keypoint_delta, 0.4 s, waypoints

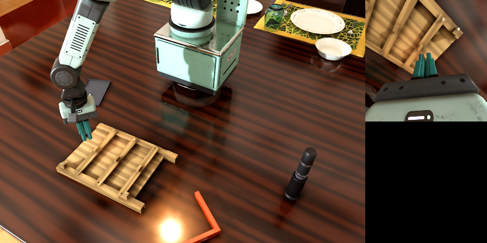R -296 727 660, 5 99 -11, -93 0 -37, 6. Camera 813, 0 71 70, 100 0 0

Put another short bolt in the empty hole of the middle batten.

R553501395454499559473499550
